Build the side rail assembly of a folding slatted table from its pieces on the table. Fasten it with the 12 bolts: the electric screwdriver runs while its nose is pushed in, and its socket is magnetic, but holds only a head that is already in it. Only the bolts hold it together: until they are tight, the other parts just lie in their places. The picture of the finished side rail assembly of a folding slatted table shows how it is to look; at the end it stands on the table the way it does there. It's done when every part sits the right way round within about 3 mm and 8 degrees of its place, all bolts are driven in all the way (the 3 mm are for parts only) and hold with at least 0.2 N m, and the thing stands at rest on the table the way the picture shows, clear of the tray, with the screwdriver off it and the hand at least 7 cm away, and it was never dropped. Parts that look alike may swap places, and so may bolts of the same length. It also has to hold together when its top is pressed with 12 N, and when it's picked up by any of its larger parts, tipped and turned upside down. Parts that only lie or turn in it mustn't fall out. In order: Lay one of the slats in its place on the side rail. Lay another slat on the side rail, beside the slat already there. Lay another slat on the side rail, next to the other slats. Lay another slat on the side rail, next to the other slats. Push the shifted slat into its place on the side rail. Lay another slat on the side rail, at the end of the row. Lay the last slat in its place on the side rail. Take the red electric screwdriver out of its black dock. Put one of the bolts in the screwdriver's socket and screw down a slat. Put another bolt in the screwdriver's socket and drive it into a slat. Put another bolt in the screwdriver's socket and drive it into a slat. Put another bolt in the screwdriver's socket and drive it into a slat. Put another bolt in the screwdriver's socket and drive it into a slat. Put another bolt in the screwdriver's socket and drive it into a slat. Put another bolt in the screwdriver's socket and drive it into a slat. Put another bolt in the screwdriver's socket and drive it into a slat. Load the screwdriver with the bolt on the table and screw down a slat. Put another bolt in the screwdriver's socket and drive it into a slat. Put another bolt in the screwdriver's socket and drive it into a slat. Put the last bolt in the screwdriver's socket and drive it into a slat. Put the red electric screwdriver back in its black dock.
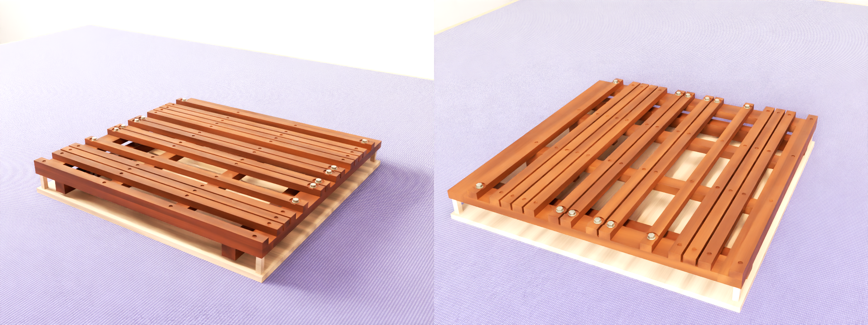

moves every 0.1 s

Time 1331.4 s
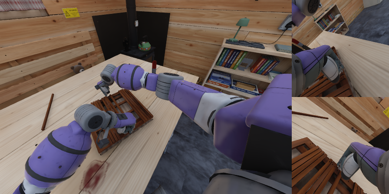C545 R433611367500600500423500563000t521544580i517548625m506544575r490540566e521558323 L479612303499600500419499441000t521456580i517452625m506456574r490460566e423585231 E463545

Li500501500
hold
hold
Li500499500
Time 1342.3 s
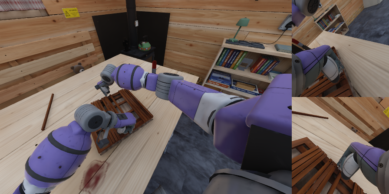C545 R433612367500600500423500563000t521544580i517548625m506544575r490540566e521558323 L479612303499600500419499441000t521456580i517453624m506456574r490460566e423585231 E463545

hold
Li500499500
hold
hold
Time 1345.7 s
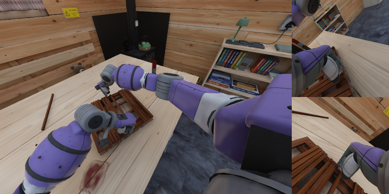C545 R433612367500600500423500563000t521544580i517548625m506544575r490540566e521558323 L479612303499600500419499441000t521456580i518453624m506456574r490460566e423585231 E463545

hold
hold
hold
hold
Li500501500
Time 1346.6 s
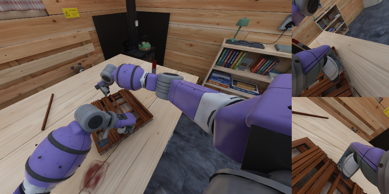C545 R433611367500600500423500563000t521544580i517548624m506544575r490540566e520558323 L479612303499600500419499441000t521456580i517453624m506456574r490460566e423585231 E463545

hold
hold
hold
hold
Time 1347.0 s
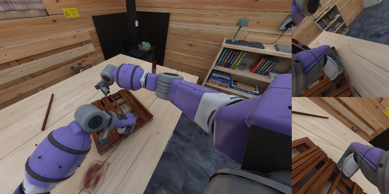C545 R433611367500600500423500563000t521544580i517548625m506544575r490540566e521558323 L479612303499600500419499441000t521456580i517453624m506456574r490460566e423585231 E463545

hold
hold
hold
hold
hold
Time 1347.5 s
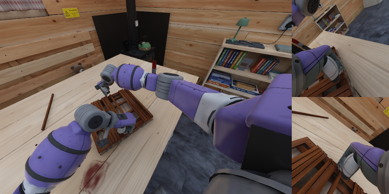C545 R433612367500600500423500563000t521544580i517548625m506544575r490540566e520558323 L479612303499600500419499441000t521456580i517453624m506456574r490460566e423585231 E463545

hold
hold
hold
hold
hold
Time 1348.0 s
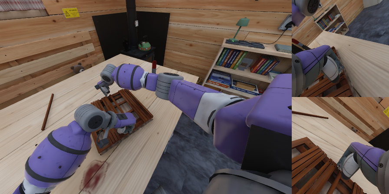C545 R433611367500600500423500563000t521544580i517548625m506544575r490540566e521558323 L479611303499600500419499441000t521456580i517453624m506456574r490460566e423585231 E463545

hold
hold
hold
hold
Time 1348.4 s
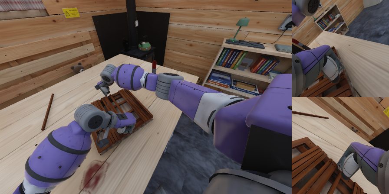C545 R433611367500600500423500563000t521544580i517548625m506544575r490540566e521558323 L479612303499600500419499441000t521456580i517453624m506456574r490460566e423585231 E463545

hold
hold
hold
hold
hold
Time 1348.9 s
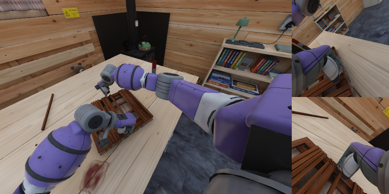C545 R433611367500600500423500563000t521544580i517548625m506544575r490540566e521558323 L479612303499600500419499441000t521456580i517453624m506456574r490460566e423585231 E463545

hold
hold
hold
hold
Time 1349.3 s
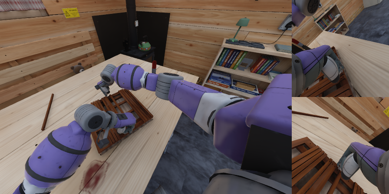C545 R433612367500600500423500563000t521544580i517548625m506544575r490540566e520558323 L479612303499600500419499441000t521456580i517453624m506456574r490460566e423585231 E463545

hold
hold
hold
hold
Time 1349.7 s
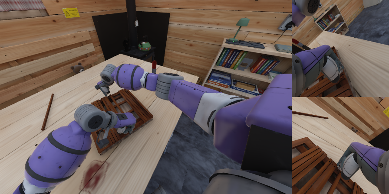C545 R433611367500600500423500563000t521544580i517548625m506544575r490540566e521558323 L479612303499600500419499441000t521456580i517453624m506456574r490460566e423585231 E463545

hold
hold
Li500498501
hold
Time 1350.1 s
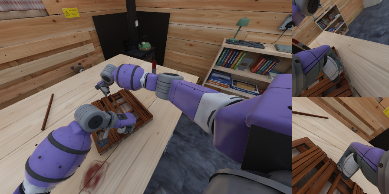C545 R433611367500600500423500563000t521544580i517548625m506544575r490540566e521558323 L479611303499600500419499441000t521456580i517453624m506456574r490460566e423585231 E463545

Li500499500
hold
hold
hold
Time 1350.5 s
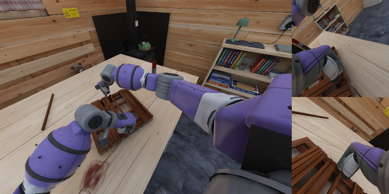C545 R433612367500600500423500563000t521544580i517548625m506544575r490540566e521558323 L479612303499600500419499441000t521456580i517452624m506456574r490460566e423585231 E463545

Li499497501
Li500500501
hold
hold
